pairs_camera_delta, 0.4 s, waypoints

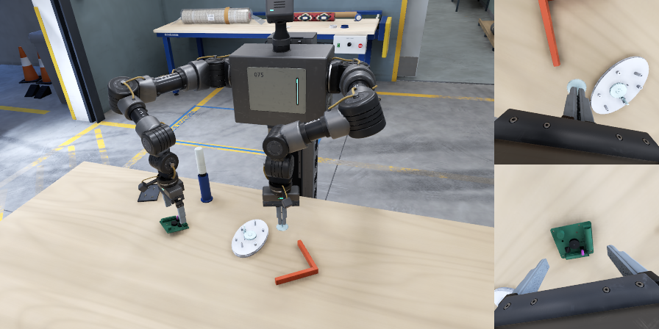R -253 164 1308, 8 85 52, -57 -39 72, 110. L 112 179 1196, 8 85 53, -99 3 11, 2. Base. Camera 865, -7 -85 -52

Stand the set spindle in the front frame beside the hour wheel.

R: position x=+0 y=+0 z=+0 | L: position x=-87 y=+8 z=-3 rotation rx=+3.0 ry=+34.9 rz=+21.7 grip=-2 | base forward=+0 left=+0 turn_left=+0.0
